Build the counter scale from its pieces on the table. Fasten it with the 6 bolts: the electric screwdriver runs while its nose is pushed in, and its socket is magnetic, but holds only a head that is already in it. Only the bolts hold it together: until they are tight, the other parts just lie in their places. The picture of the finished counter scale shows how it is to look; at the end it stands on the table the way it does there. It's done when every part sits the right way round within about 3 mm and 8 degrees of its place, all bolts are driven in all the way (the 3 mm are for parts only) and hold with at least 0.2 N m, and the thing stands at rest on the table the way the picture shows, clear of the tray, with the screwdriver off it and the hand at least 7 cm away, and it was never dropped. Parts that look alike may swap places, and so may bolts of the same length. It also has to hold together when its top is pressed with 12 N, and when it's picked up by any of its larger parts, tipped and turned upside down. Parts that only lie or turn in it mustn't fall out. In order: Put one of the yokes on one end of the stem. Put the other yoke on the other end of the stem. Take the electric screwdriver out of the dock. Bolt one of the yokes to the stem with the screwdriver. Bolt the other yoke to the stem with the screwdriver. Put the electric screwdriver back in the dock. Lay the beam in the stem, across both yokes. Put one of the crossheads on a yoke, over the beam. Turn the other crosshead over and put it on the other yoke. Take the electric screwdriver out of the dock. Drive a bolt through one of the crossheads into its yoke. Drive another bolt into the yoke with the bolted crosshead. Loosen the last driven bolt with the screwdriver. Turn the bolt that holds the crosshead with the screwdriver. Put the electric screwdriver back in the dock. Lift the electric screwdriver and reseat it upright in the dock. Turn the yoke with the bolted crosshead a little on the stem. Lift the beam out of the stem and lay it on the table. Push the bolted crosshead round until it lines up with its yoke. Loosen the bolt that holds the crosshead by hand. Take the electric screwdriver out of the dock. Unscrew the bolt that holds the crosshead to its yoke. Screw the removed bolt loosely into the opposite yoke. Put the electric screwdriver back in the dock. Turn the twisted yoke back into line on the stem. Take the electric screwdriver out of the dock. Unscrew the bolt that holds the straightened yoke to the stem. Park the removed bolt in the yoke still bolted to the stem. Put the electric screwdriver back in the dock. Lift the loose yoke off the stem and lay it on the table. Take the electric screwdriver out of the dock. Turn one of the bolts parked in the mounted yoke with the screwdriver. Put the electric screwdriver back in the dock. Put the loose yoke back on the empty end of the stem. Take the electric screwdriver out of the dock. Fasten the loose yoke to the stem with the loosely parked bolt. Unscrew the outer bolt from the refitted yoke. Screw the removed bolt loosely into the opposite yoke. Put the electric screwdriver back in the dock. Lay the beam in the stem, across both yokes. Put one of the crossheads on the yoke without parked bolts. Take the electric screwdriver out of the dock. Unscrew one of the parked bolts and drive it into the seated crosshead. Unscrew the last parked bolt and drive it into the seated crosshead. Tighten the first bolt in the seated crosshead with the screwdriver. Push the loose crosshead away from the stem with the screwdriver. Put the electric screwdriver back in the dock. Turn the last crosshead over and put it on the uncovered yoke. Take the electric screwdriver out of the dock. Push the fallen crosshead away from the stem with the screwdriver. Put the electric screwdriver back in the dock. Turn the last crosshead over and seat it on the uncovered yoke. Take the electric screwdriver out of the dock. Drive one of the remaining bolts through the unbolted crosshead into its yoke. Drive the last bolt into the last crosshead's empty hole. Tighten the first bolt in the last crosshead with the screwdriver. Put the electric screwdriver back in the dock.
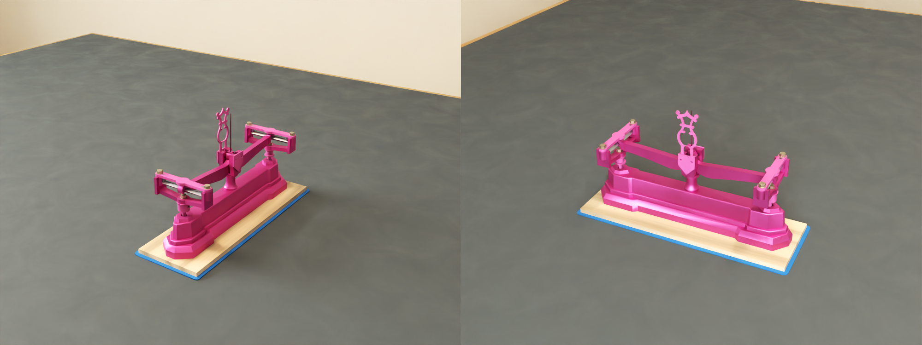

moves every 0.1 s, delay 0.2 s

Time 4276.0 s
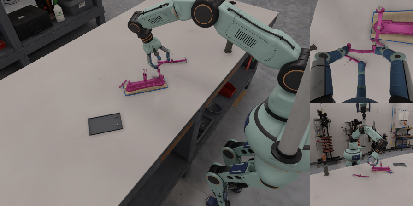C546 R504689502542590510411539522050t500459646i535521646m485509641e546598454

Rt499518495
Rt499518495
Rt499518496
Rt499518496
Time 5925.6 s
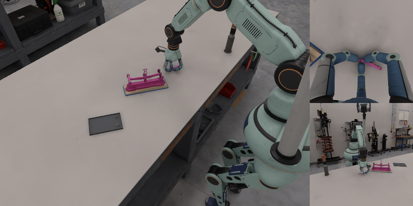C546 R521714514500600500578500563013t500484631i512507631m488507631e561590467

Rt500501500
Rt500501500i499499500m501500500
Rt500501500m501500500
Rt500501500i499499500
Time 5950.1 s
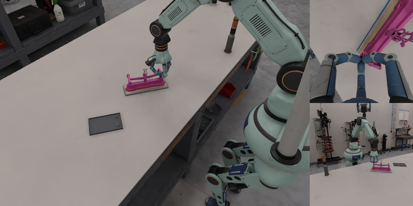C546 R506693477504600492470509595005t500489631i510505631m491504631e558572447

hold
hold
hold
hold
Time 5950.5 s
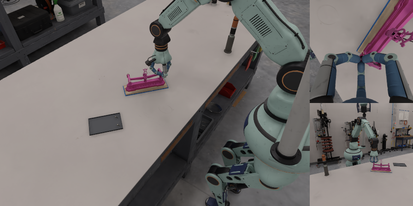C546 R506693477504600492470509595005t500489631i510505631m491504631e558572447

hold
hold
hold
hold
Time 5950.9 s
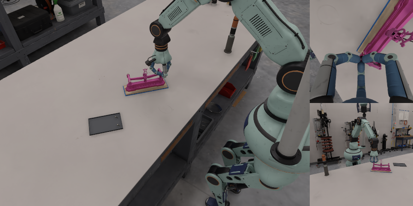C546 R506693477504600492470509595005t500489631i510505631m491504631e558572447

hold
hold
hold
hold
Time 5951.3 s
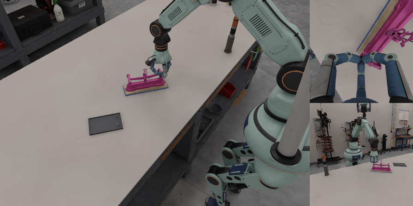C546 R506693477504600492470509595005t500489631i510505631m491504631e558572447

hold
Rm502500499
hold
hold
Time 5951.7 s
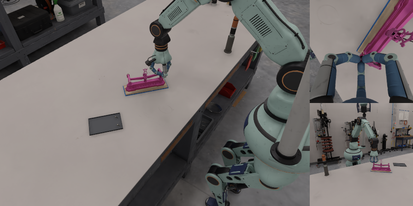C546 R506693477504600492470509595005t500489631i510505631m491504631e558572447

hold
hold
hold
hold
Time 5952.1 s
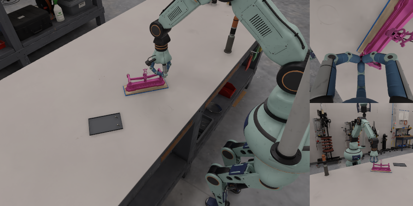C546 R506693477504600492470509595005t500489631i510505631m491504631e558572447

Ri498500499
hold
hold
hold
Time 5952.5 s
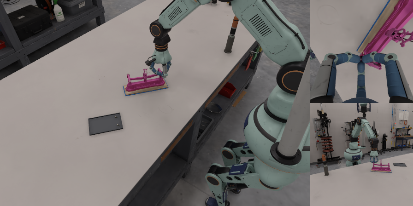C546 R506693477504600492470509595005t500489631i510505631m491504631e558572447

hold
hold
hold
hold
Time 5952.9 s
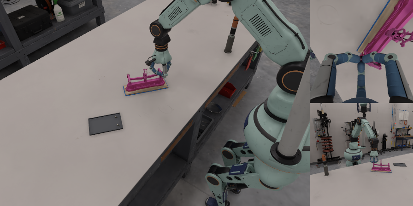C546 R506693477504600492470509595005t500489631i510505631m491504631e558572447

hold
hold
hold
hold
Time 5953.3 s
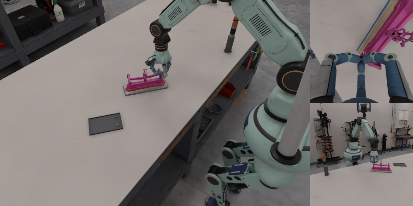C546 R506693477504600492470509595005t500489631i510505631m491504631e558572447

hold
Rt500501499
hold
hold
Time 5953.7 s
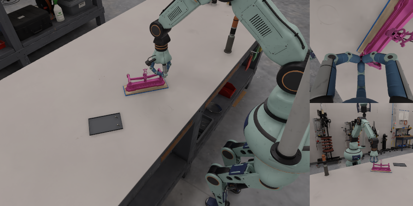C546 R506693477504600492470509595005t500489631i510505631m491504631e558572447

hold
hold
hold
hold
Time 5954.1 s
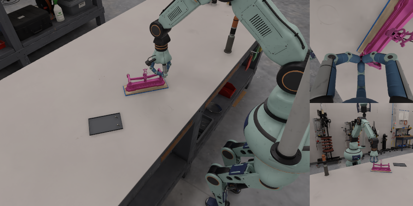C546 R506693477504600492470509595005t500489631i510505631m491504631e558572447

hold
hold
hold
hold
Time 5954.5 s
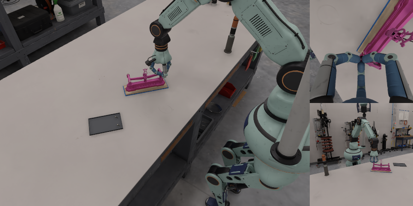C546 R506693477504600492470509595005t500489631i510505631m491504631e558572447

hold
hold
hold
hold
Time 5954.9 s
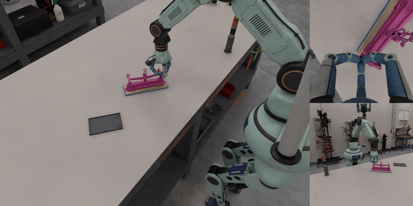C546 R506693477504600492470509595005t500489631i510505631m491504631e558572447

hold
hold
hold
Rt500501500i497499499m502499499
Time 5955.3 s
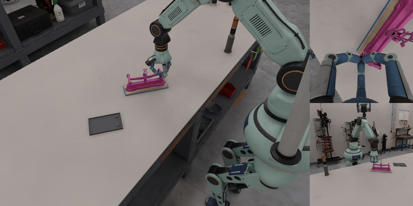C546 R506693477504600492470509595005t500489631i509505631m491504631e558572447

R500500500501500500500t500502500m503498499
Ri497498498m503498498
R500501499502500501500t500503499i496498498m504498498
R500502500502500501500t500504499i495497497m505498497
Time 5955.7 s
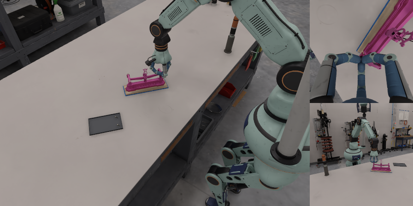C546 R506693477504600493470508595002t500490631i508504630m493504630e558572447

hold
Rt500504498i494497496m505497497
Ri494497496
Rt500504497i493496495m506496496
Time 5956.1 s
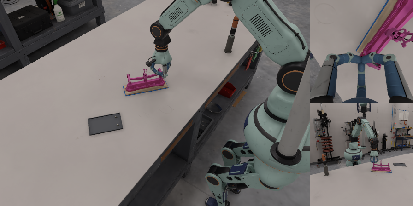C546 R506693477503600494470506595000t500492631i507504631m494503630e558572446

hold
hold
hold
hold
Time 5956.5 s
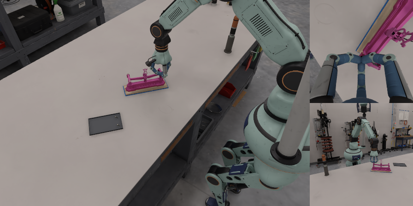C546 R506693477503600494470506595000t500491631i507504631m494503630e558572446

hold
hold
hold
hold
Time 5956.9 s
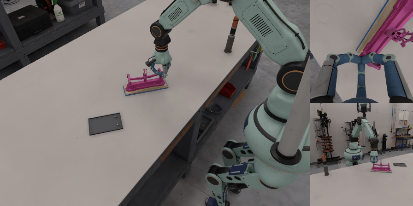C546 R506693477503600494470506595000t500491631i507504631m494503630e558572446

hold
hold
hold
hold
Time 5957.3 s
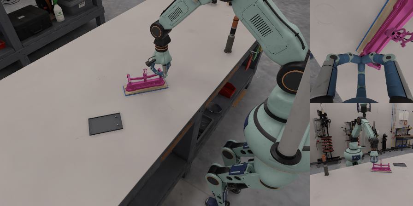C546 R506693477503600494470506595000t500491631i507504631m494503630e558572446

hold
hold
hold
hold
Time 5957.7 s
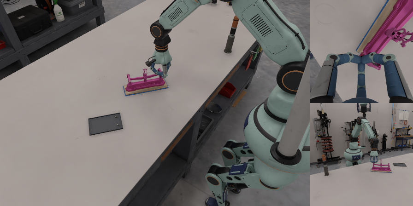C546 R506693477503600494470506595000t500491631i507504631m494503630e558572446

hold
hold
hold
hold
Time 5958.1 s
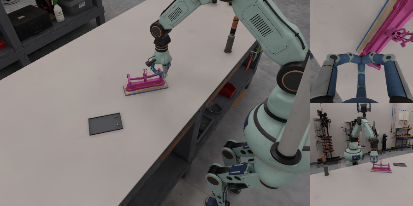C546 R506693477503600494470506595000t500491631i507504631m494503630e558572446

hold
hold
hold
hold
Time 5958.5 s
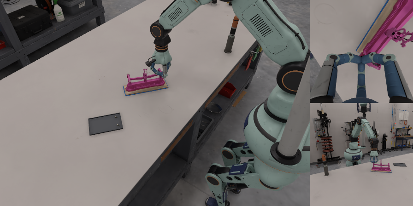C546 R506693477503600494470506595000t500491631i507504631m494503630e558572446

hold
hold
hold
hold
